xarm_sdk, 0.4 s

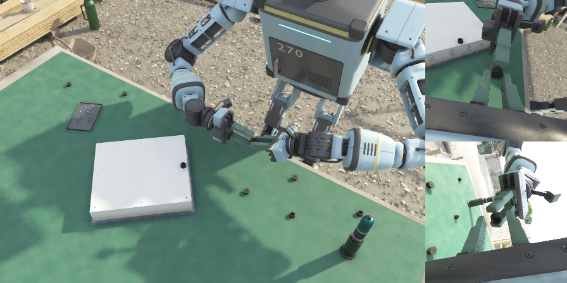R 434 -12 940, 0 100 0, 0 0 100, 34. L 435 15 941, 0 -87 -50, -100 0 0, 18. Base. Camera 1137 315 1819, -54 -36 -76, -55 83 0
right.set_servo_cartesian([434.2, -12.2, 940.4, 89.8, 0.1, 179.8])
right.set_gripper_position(259)
left.set_servo_cartesian([435.4, 15.5, 940.7, -180.0, -60.1, -90.0])
left.set_gripper_position(142)
base.move(0.0, 0.0, 0.0)

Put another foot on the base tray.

right.set_servo_cartesian([433.8, -9.2, 939.8, 89.8, 0.1, 179.8])
right.set_gripper_position(0)
left.set_servo_cartesian([435.3, 15.6, 940.7, -180.1, -60.1, -89.9])
left.set_gripper_position(1)
